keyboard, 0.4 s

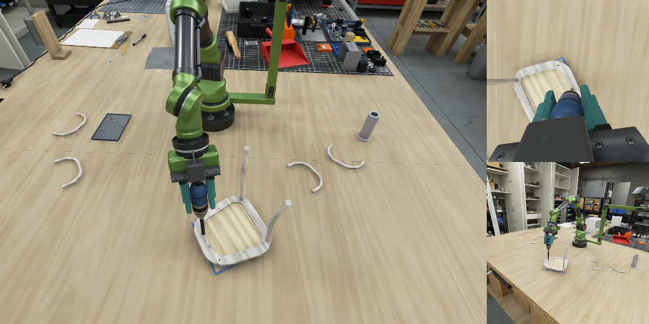R -76 482 320, 8 93 -37, -97 -1 -25, 39. Camera 656, 3 73 68, 100 -3 0

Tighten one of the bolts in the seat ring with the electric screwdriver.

> x10
